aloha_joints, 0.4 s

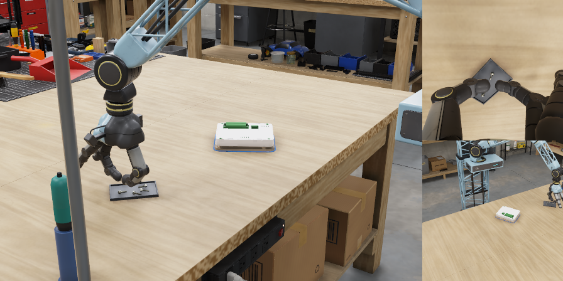R joints -47 60 -20 78 22 43 22, 730 457 36, 7 -1 -100, 100 0 7, 9, tips 0 -17 158, 30 124 157, 0 15 160, -30 124 157. Torso joints 506. Camera -187 1253 602, 59 -72 -36, -78 -63 -1
[-0.824, 1.042, -0.348, 1.365, 0.381, 0.748, 0.376, 0.06, 0.000, -0.017, 0.158, 0.030, 0.124, 0.157, 0.000, 0.015, 0.160, -0.030, 0.124, 0.157, 0.506]

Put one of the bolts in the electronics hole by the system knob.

[-0.848, 1.050, -0.386, 1.365, 0.420, 0.760, 0.518, 0.04, 0.000, -0.016, 0.158, 0.030, 0.124, 0.157, 0.000, 0.015, 0.160, -0.030, 0.124, 0.157, 0.506]
